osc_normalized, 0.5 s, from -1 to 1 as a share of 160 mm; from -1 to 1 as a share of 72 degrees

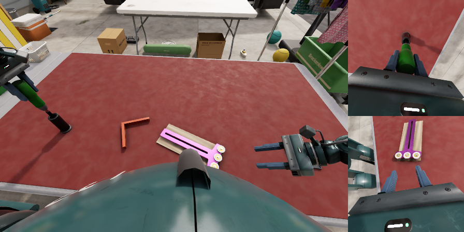R 326 -259 868, 10 78 -61, 99 -13 0, 50. L 431 551 987, 0 1 -100, -100 8 0, 37. Base. Camera 105 8 1326, 63 6 -78, 10 -100 0

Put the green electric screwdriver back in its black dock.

[0.000, 0.000, 0.000, 0.000, 0.000, 0.000, 0.10, 0.008, -0.001, -0.289, 0.000, 0.000, 0.000, 0.73, 0.000, 0.000, 0.000]
